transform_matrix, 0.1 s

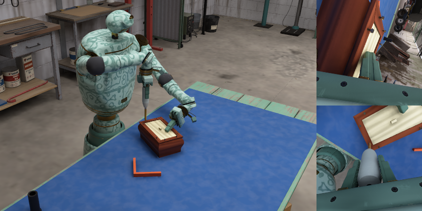R 420 -138 260, 1 -1 -100, 76 -65 1, 37. L 575 -157 106, -8 -91 -40, -3 -40 92, 0. Base. Camera 1437 -1563 1087, -49 74 -45, 83 56 2
right matrix: 0.650 0.760 0.009 0.420 0.760 -0.650 -0.006 -0.138 0.001 0.011 -1.000 0.260; gripper: 0.037
left matrix: 0.997 -0.030 -0.077 0.575 -0.082 -0.402 -0.912 -0.157 -0.003 0.915 -0.403 0.106; gripper: 0.000
base: 0.000 0.000 0.000

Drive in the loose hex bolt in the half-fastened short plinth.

right matrix: 0.650 0.760 0.011 0.420 0.760 -0.650 -0.006 -0.138 0.002 0.012 -1.000 0.254; gripper: 0.027
left matrix: 0.997 -0.027 -0.076 0.576 -0.080 -0.411 -0.908 -0.157 -0.006 0.911 -0.412 0.102
